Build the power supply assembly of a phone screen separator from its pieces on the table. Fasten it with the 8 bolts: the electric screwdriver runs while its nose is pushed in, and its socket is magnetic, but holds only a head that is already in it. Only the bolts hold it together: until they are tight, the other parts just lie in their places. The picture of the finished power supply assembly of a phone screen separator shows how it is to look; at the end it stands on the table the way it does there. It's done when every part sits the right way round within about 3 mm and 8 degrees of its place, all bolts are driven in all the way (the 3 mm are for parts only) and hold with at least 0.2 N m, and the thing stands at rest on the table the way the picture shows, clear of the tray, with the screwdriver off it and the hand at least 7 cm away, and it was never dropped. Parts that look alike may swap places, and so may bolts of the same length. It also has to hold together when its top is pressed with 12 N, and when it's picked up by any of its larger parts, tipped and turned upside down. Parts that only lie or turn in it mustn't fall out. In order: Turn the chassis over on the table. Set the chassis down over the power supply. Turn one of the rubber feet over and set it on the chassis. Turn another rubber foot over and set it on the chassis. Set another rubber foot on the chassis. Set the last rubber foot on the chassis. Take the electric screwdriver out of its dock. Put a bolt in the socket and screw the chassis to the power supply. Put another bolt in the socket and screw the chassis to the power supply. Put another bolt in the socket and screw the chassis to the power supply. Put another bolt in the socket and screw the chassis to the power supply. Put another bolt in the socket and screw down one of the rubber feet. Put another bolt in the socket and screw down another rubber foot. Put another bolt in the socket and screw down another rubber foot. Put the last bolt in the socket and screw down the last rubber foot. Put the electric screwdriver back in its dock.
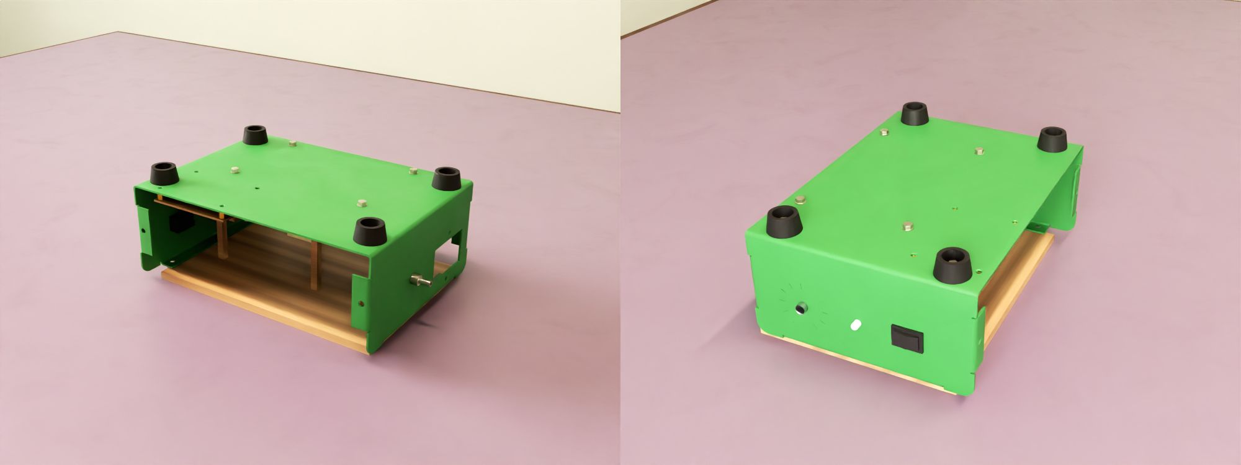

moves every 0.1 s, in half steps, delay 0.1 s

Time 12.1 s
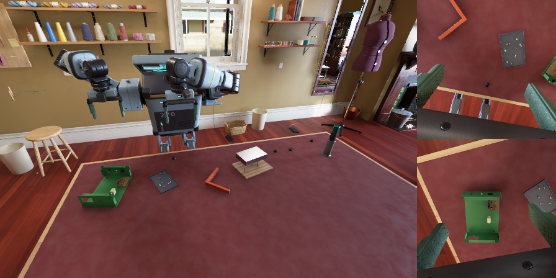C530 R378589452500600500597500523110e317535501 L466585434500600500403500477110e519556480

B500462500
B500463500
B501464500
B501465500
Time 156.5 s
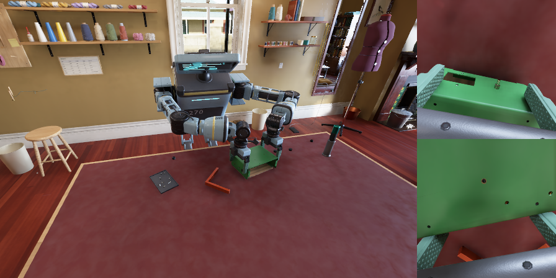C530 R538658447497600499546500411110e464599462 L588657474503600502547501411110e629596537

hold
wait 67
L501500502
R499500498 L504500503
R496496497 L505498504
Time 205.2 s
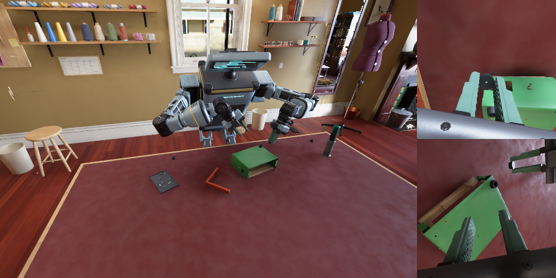C530 R546618474573567515566426513034e435611474 L590644492456590491520500402020e668605551

R454442479515500428500 L426418461487500564500
R455442481516500430500 L426416461487500564500e495516496
R463448482514500435500 L426416461487500564500
R481458486512500448500 L428414460486500565500
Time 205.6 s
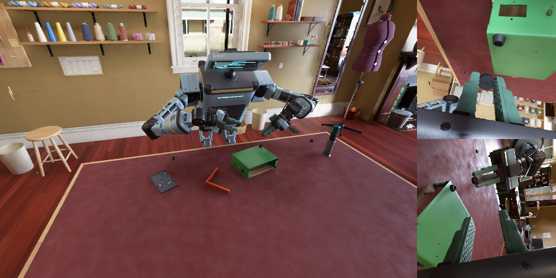C530 R536606470596521519521402504034e419624489 L574625484421559484520501402020e667609550

R498470492508500461500 L430416461487500564500
R516482500505500477500 L434418463488500561500
R525492504503500489500 L438426466487498555500
R523496505 L439440472490498544500
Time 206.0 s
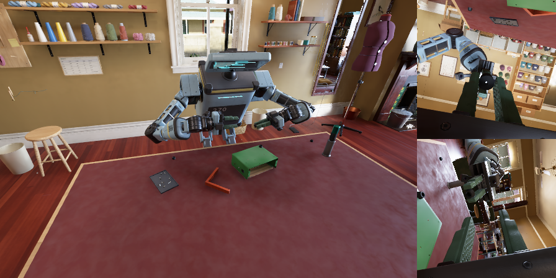C530 R538601469598501520501400500034e422632492 L560608475403517481520500402020e660621543

R515500503 L443458479494500531500
L450478489496500518500
L462492493499500510500
L475496496
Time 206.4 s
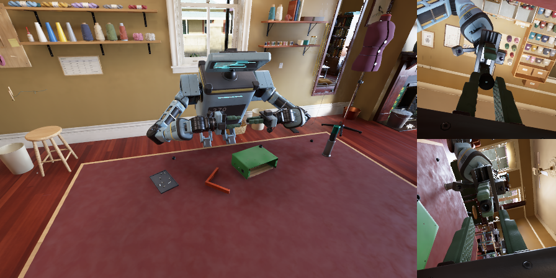C530 R540601470598501520501400500034e424633492 L550602472402501480520500402020e653627538

L485500497
hold
hold
hold
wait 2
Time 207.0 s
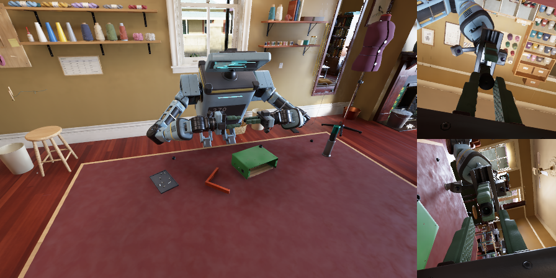C530 R540601470598501520501400500034e424633492 L547602472402500480520500402020e651628535

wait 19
R501500502
R505500502
R511500503
R515500506
R519502506e509498491
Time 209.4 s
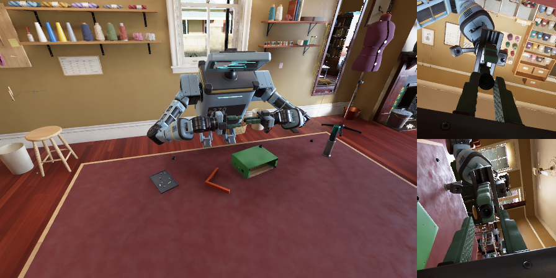C530 R542601470598501520501400500034e425633491 L547602472402500480520500402020e651628535

R522502506
R519500506
R516500505
R511500503
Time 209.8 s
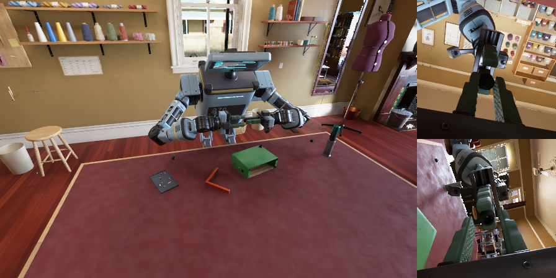C530 R546602472598501520501400500034e428633489 L547602472402500480520500402020e651628535

R505500502
hold
hold
R500500500500500500482
hold
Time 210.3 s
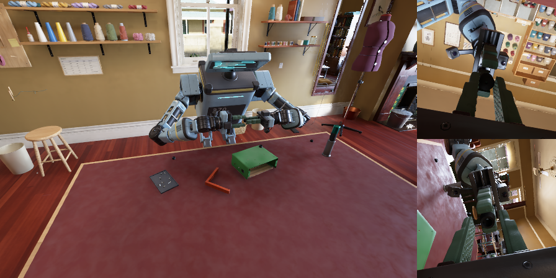C530 R547602472598501520501400500034e428633488 L547602472402500480520500402020e651628535

hold
L500498500
hold
R500502500500500500496
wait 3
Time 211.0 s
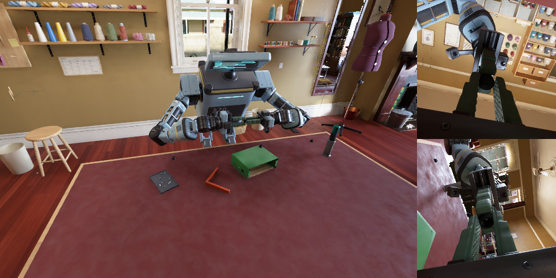C530 R547601472598500520501400500019e428633488 L547602472402500480520500402020e651628535

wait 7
L500498500500500500516
hold
R500502500
R500500500500500500500
hold
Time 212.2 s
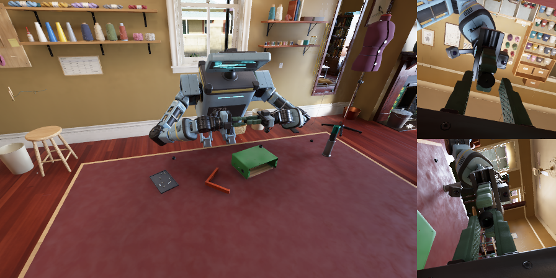C530 R547602472598501520501400500019e428633488 L547601472402500480520500402036e651627535

L503500501
L507500501
R499498498 L518500504
R497498499 L532502505e517494523
R494502497499500503500 L550506511501500497500
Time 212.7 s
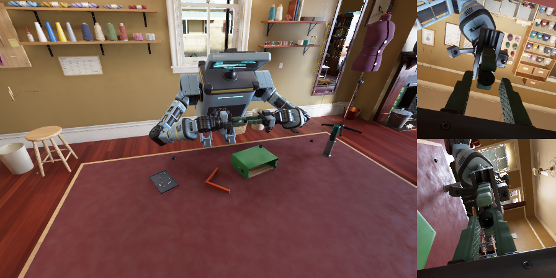C530 R547602472598501520501400499019e428633488 L549601472402500480520500402036e652627536

R489508492498500508500 L562510518501500493500
R492520482495500521500 L573520524501500486500
R498536471492500536500 L578530530505500479500
R507552462490498551500 L584540536506500474500
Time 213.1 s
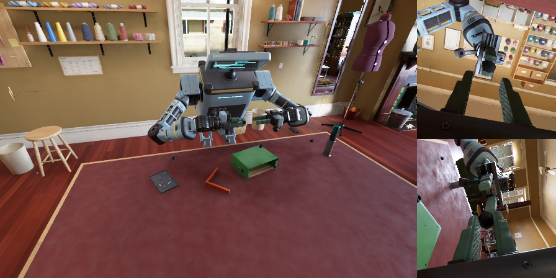C530 R545604470598508520508400501019e426630487 L562604476402506480520499402036e659624546

R512562452488500561500 L587546541506500469500
R513566445486502569500 L590548544507500467500
R511566441485500572500 L592550543508502466500
R508566441484500575500 L593552540508502466500
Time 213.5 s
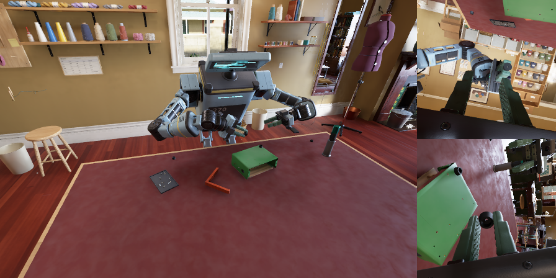C530 R548619458581557517556418511019e438612473 L584615486407532481520500402036e670611566

R508566441484502575500e593426453 L594552537507500467500
R508562441483502573500 L596550538506500465500
R508558443484500570500 L596550541508500464500
R504552450487500564500 L593550545508500466500
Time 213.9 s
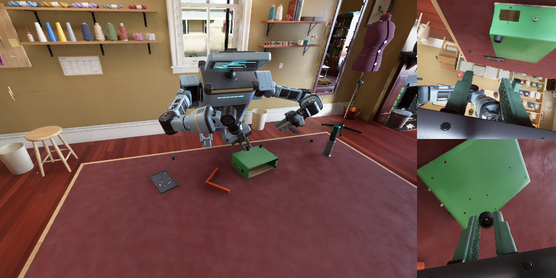C530 R549631447544589509587455517019e454600466 L602624493417552483520500402036e672602576

R503542460489500554500 L591550546508502466500
R502528471490498540500 L591548546507502467500
R504518482493498524500 L593546545507500467500
R502510492497500511500 L594544542508500464500
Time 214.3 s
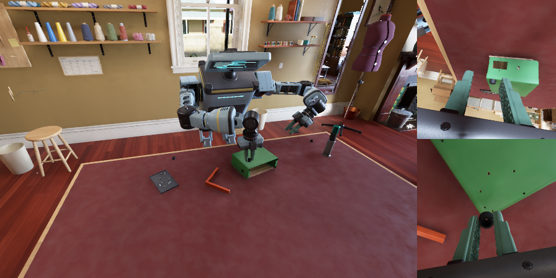C530 R550640437505600501598495519019e475592464 L623635503433573487520500402036e673590586

L596544541508500464500
L597544543508500466500e494470526
L597544543507500467500
L597542543506500465500
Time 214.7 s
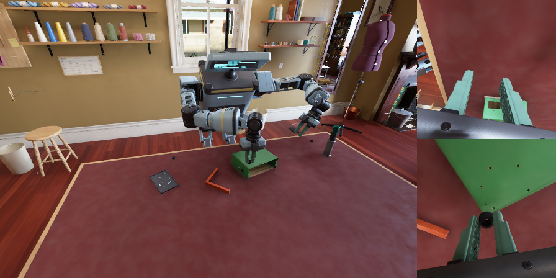C530 R550641436500600499598500519019e478591465 L646646514457590492520501402036e671579594

L595542544508500466500
L595540544508500466500
L592542543507500467500
L583538539506500469500
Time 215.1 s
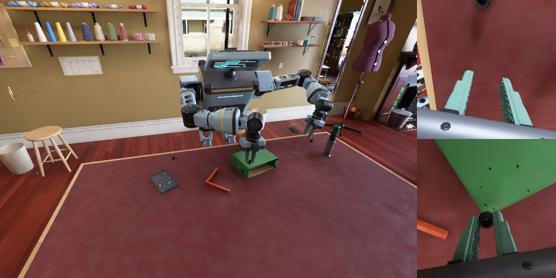C530 R550641436500600500598500519019e478592465 L667655524481598497520501402036e669574597

L572530531505500472500
L552522519503500480500
L535514513502500487500
L517508506
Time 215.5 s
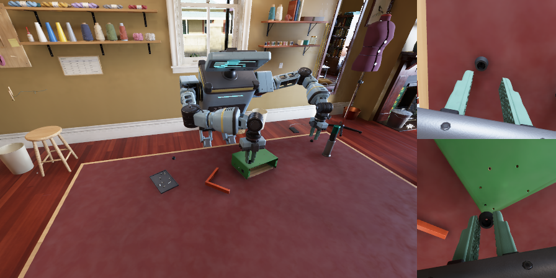C530 R550641436500600500598500519019e478592465 L680661529497600500520501402036e669572597

hold
hold
hold
hold
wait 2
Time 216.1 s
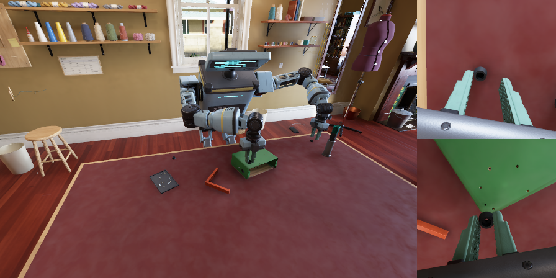C530 R550641436500600500598500519019e478592465 L682662530500600501520501402036e669573597

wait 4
R499504503
R500508504
R501516506
R500524509
R499526507
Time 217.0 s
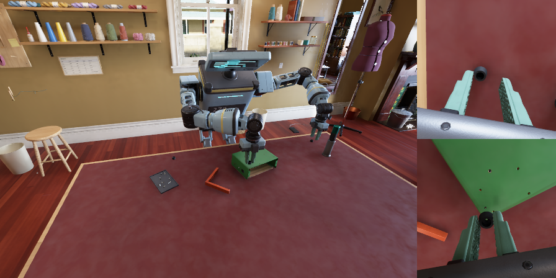C530 R550644437500600500598500519019e478593465 L682662530500600501520501402036e669573597

R498520505
R498514505
R499508503
R500504500
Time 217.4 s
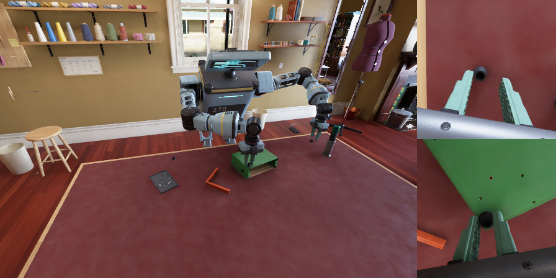C530 R550648438500600500598500519019e477595465 L682662530500600501520501402036e669573597

R500504500
hold
R500502500
hold
hold
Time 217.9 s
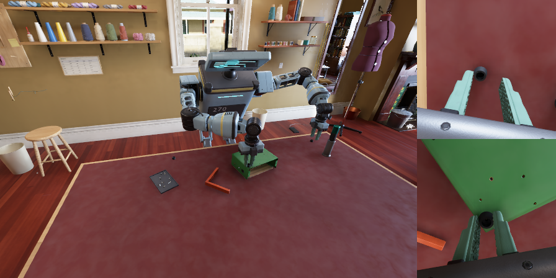C530 R550648438500600500598500519019e477595465 L682662530500600501520501402036e669573597

hold
hold
hold
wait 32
R500502500500500500514 L498502501
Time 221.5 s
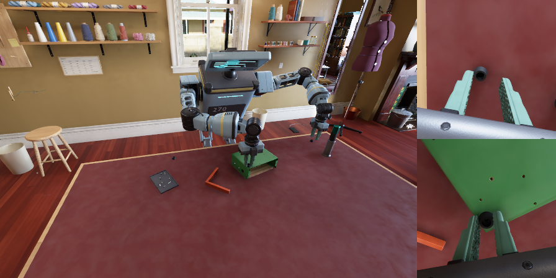C530 R550648438500600500598500519019e477595465 L682662530500600501520501402036e669573597

R500502500500500500513 L497506504
L497512506
R500498500 L495518507
R500494500 L495522507
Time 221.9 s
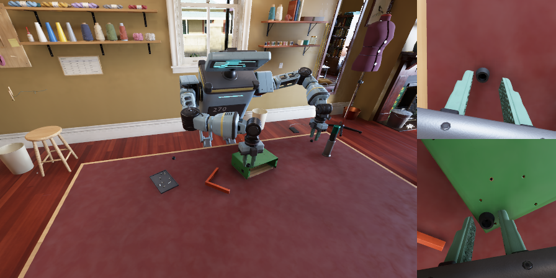C530 R550649438500600500598500519032e477596465 L682664531500600501520501402036e669572597

R500484500 L494522506
R495476503 L496518502
R483474507 L500510500
R466480512 L500504500
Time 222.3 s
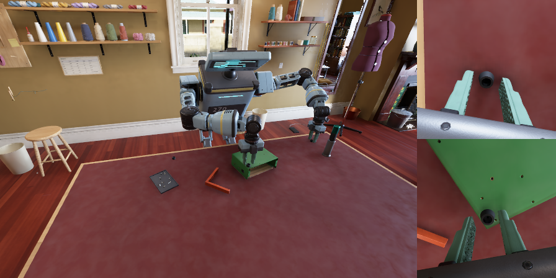C530 R549645439500600500598500519032e477594465 L681668532499600501520501402036e669573597

R447488520 L500502500
R430498527500500500504 L500500500500500500481
R420508533
R411516538
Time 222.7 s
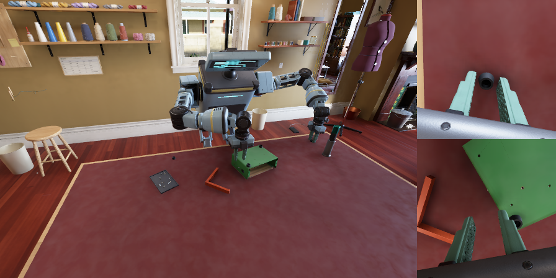C530 R534643445500600499598500519036e459594464 L681669532499600501520501402019e670574597

R408520537
R407522535
R405522539
R405522539
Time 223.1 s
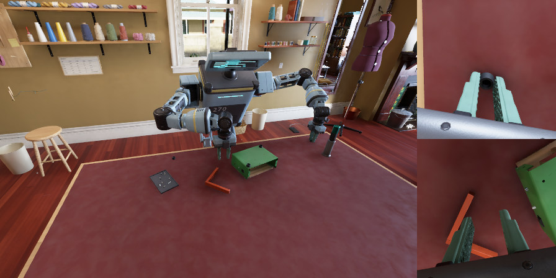C530 R514648453500600499598500519036e438597470 L681668532499600501520501402019e670574597

R407522538
R411520538
R408520537
R407520535
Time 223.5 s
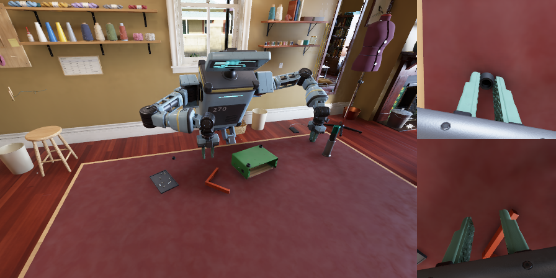C530 R496652460500600499598500519036e423598477 L681668532499600501520501402019e670574597

R406522536
R407524538
R409524539
R408522537
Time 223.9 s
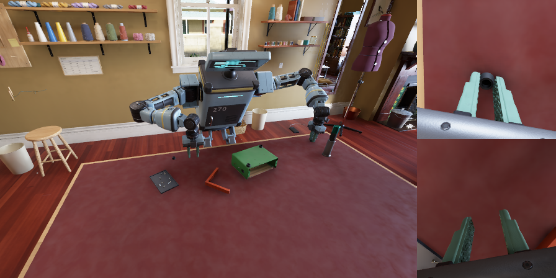C530 R473657469500600499598500519036e401597497 L681668532499600501520501402019e670574597

R409520534
R413518532
R422514529
R438510525
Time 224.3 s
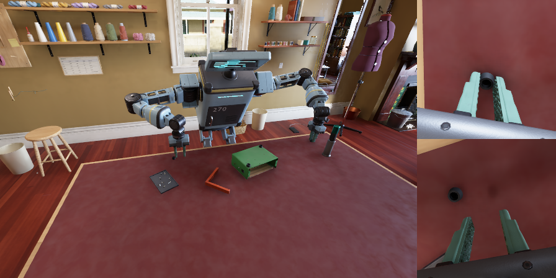C530 R454661477500600499598500519036e389591517 L681668532499600501520501402019e670574597

R458506519
R475504512
R489502506
hold
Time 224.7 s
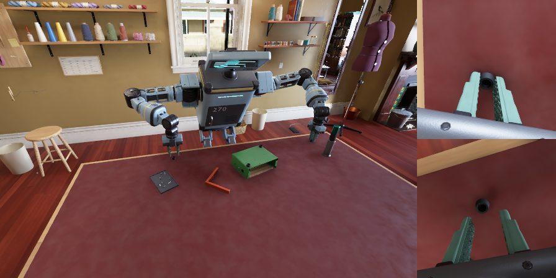C530 R447662480500600499598500519036e387588524 L681668532500600501520501402019e670574597

R500500500
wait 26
L500496500
L498488501
L496474497
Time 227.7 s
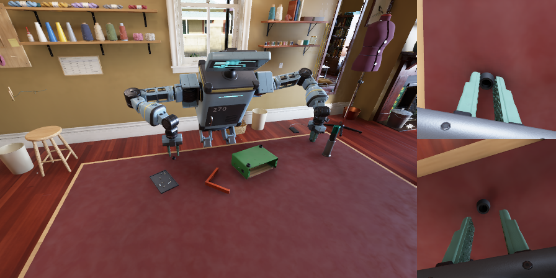C530 R447662480500600499598500519036e387588524 L681667532500600501520501402019e669573597

L491458491
L478446485
L466438475
L456434465
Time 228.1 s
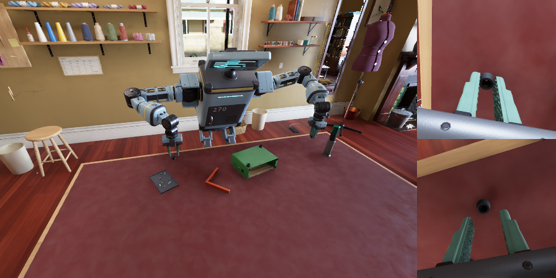C530 R447662480500600499598500519036e387588524 L676656529500600501520501402019e668570598

L446434456
L439444451
L435458449
L432472444
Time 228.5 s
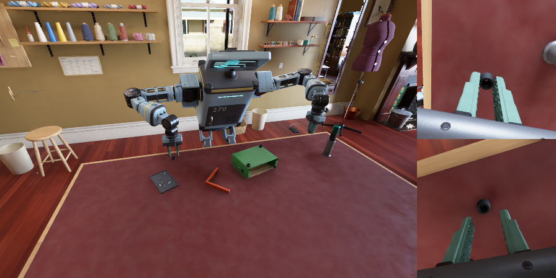C530 R447662480500600499598500519036e387588524 L665645520500600501520501402019e670573596

L430486438
L423496435e506622412
L419500435
L417498436e485590394
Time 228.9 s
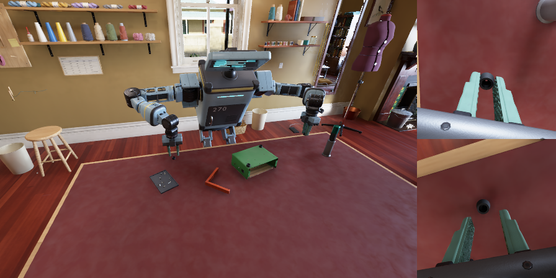C530 R447662480500600499598500519036e387588524 L649642506500600501520501402019e673595582

L418498438e482554396
L420498437e479522400
L419500435e475502402
L419500435e474490407
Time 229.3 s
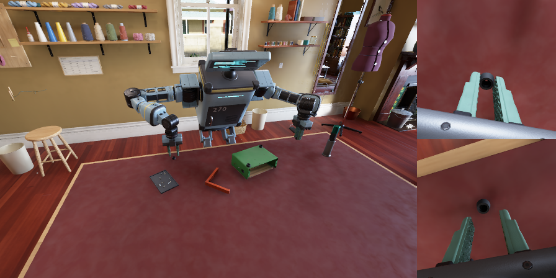C530 R447662480500600499598500519036e387588524 L629641490500600501520501402019e667608553

L420498437e471480411
L422498438e469472414
L421500436e463468413
L422500433
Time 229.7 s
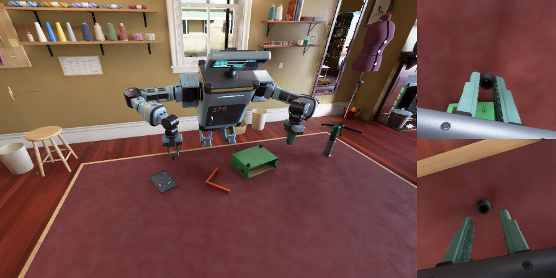C530 R447662480500600499598500519036e387589524 L612641476500600501520501402019e660603533

L419498433e443492417
L423500440e443480426
L435502449
L450502459
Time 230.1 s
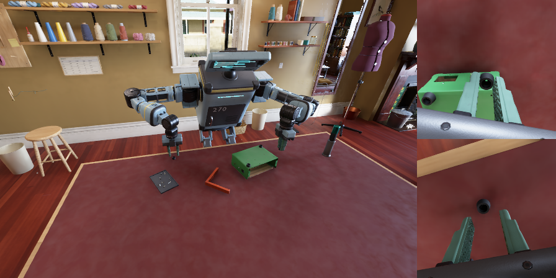C530 R447662480500600499598500519036e387588524 L597641464500600501520501402019e651600520

L467500473
R500500500 L481500486
L493500495
L499500498
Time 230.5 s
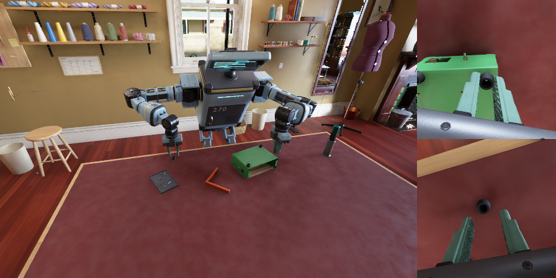C530 R447662480500600499598500519036e387588524 L590641459500600501520501402019e644600513

hold
hold
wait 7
L498504501
L497510499
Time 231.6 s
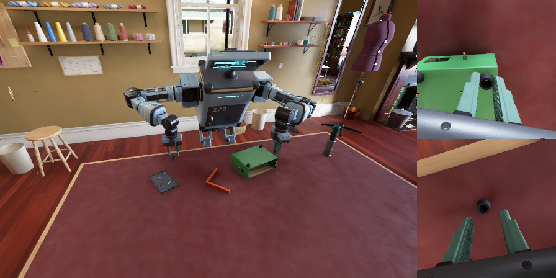C530 R447662480500600499598500519036e387588524 L590642459500600501520501402019e644600513

L496518500
L494524501
L496524500
L496520497
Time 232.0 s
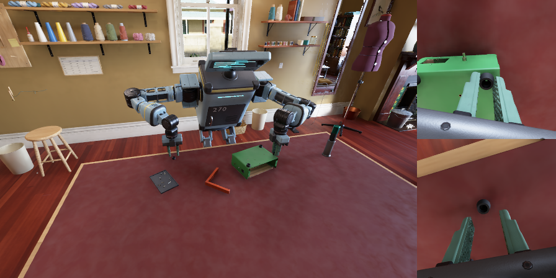C530 R447662480500600499598500519036e387588524 L589646459500600501520501402019e643602513

L499514498
L500508500
L500504500
hold
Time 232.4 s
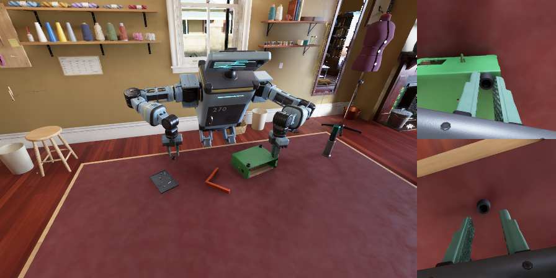C530 R447662480500600499598500519036e387588524 L589648459500600501520501402019e643603513

L500502500
hold
hold
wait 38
R500502500 L500502500500500500513
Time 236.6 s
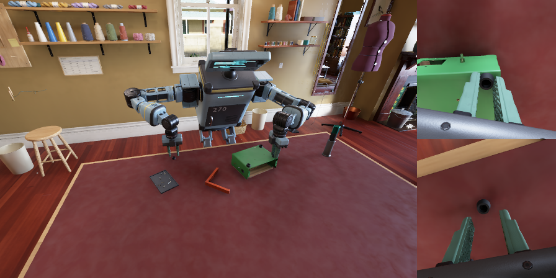C530 R447662480500600499598500519036e387588524 L589648459500600501520501402019e643603513

R497506504
R497512506
R495516507
R495520507 L500496500
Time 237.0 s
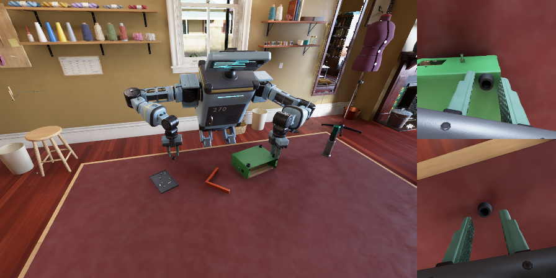C530 R447664480500600499598500519036e387588525 L589649459500600501520501402032e643603513

R497520506 L501486502
R499518503 L504472503
R501512502 L512454505500504500500
R500506500 L522438506500506500500e515462506
